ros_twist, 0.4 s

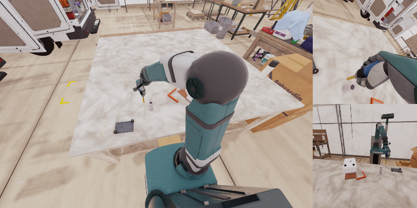R 519 172 267, -5 -7 -100, 92 38 -7, 28, tips 15 27 124, 24 70 125, 7 70 125. Base. Camera 12 161 801, 59 -10 -80, -17 -99 0

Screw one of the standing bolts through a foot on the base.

twist: {linear: {x: -0.084, y: 0.156, z: -0.110}, angular: {x: 0.02, y: -0.01, z: 0.35}}
gripper: {position: 0.013}
thumb: {thumb_x: 0.002, thumb_y: -0.001, thumb_z: -0.001}
index: {index_x: 0.000, index_y: 0.000, index_z: 0.000}
middle: {middle_x: 0.000, middle_y: 0.000, middle_z: 0.000}
cmd_vel: {linear: {x: 0.000, y: 0.000}, angular: {z: 0.000}}
